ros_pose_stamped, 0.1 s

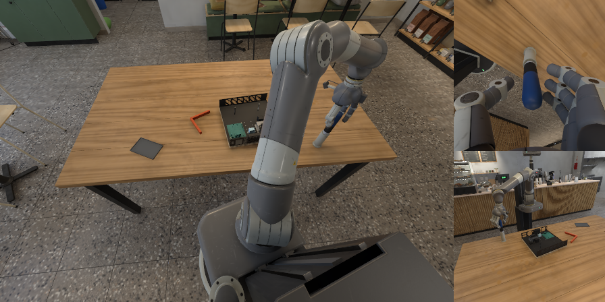R 336 -533 194, -13 -4 -99, 30 -95 0, 57, tips 0 -41 175, 30 39 178, 0 39 178, -30 39 178. Base. Head -22 57. Camera 5 130 781, 51 -20 -84, -37 -93 0
pose: {position: {x: 0.3359, y: -0.5326, z: 0.1944}, orientation: {x: 0.986, y: 0.151, z: -0.070, w: 0.010}}
gripper: {position: 0.0571}
thumb: {thumb_x: 0.0000, thumb_y: -0.0411, thumb_z: 0.1755}
index: {index_x: 0.0303, index_y: 0.0393, index_z: 0.1781}
middle: {middle_x: 0.0000, middle_y: 0.0393, middle_z: 0.1780}
ring: {ring_x: -0.0303, ring_y: 0.0393, ring_z: 0.1777}
base: {forward: 0.0000, left: 0.0000, turn_left: 0.000}
head: {pan: -0.383, tilt: 0.993}

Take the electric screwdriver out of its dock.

pose: {position: {x: 0.3381, y: -0.5323, z: 0.1936}, orientation: {x: 0.973, y: 0.151, z: -0.171, w: 0.024}}
gripper: {position: 0.0577}
thumb: {thumb_x: 0.0000, thumb_y: -0.0415, thumb_z: 0.1755}
index: {index_x: 0.0303, index_y: 0.0395, index_z: 0.1780}
middle: {middle_x: 0.0000, middle_y: 0.0397, middle_z: 0.1780}
ring: {ring_x: -0.0303, ring_y: 0.0395, ring_z: 0.1777}
head: {pan: -0.382, tilt: 0.994}
